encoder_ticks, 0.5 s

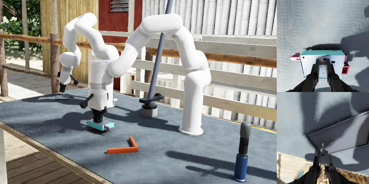R joints 4 28 -80 147 71 32 106, 124 -735 54, 12 -23 -97, 88 48 0, 9. L joints 85 21 -43 124 21 42 30, 410 -1 75, 0 0 -100, 4 -100 0, 17. Camera 1287 1016 518, -74 -64 -22, -66 75 4
2093,2369,1132,3717,2859,2414,3254,9,3014,2283,1564,3464,2288,2526,2392,17

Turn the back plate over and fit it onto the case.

2093,2368,1132,3718,2860,2413,3253,9,3012,2289,1570,3468,2295,2517,2391,32
